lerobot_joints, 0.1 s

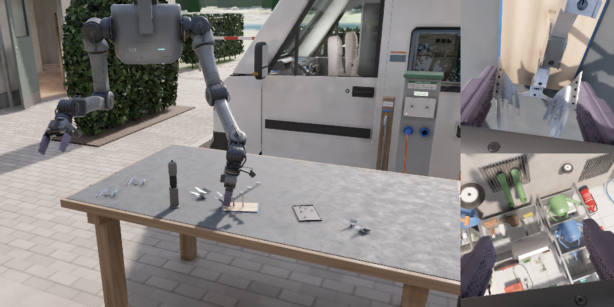R joints -12 -1 13 112 0 -51 17, 509 -370 312, 74 -20 -65, 41 89 19, 94. L joints 23 10 11 36 -27 -62 -92, 475 333 42, -4 -16 -99, 98 -21 0, 83. Torso joints 665. Base. Camera 2205 169 820, -95 10 -31, 11 99 -1
{"right_j1.pos": -11.5, "right_j2.pos": -0.7, "right_j3.pos": 13.0, "right_j4.pos": 112.3, "right_j5.pos": 0.4, "right_j6.pos": -50.9, "right_j7.pos": 16.9, "right_grip.pos": 100, "left_j1.pos": 22.6, "left_j2.pos": 10.1, "left_j3.pos": 11.2, "left_j4.pos": 35.9, "left_j5.pos": -27.1, "left_j6.pos": -61.5, "left_j7.pos": -92.5, "left_grip.pos": 89, "t1.pos": 665.4, "forward.pos": 0.0, "left.pos": 0.0, "turn_left.pos": 0.0}

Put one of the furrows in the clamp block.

{"right_j1.pos": -11.5, "right_j2.pos": -0.7, "right_j3.pos": 13.1, "right_j4.pos": 112.3, "right_j5.pos": 0.2, "right_j6.pos": -50.9, "right_j7.pos": 17.0, "right_grip.pos": 100, "left_j1.pos": 24.2, "left_j2.pos": 10.2, "left_j3.pos": 11.6, "left_j4.pos": 32.6, "left_j5.pos": -26.8, "left_j6.pos": -60.7, "left_j7.pos": -93.5, "left_grip.pos": 78, "t1.pos": 665.2, "forward.pos": 0.3, "left.pos": 0.1, "turn_left.pos": 0.0}
